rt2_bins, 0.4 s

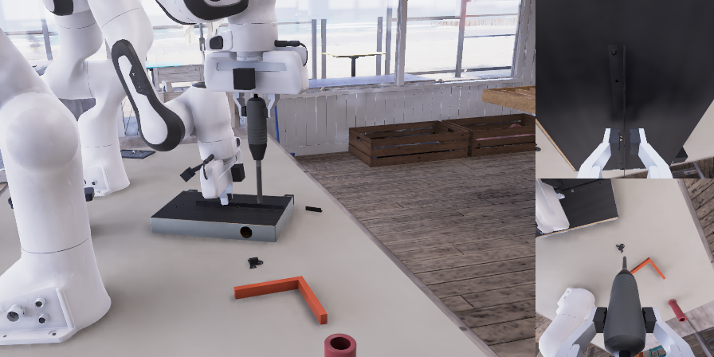R 430 -284 322, 0 0 -100, 78 -63 0, 38. L 392 -32 64, 10 -2 -99, 45 89 3, 10. Camera 260 -1189 486, 19 93 -31, 98 -21 -4

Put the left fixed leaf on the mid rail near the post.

0 128 72 128 128 128 128 255 131 91 136 127 132 148 223
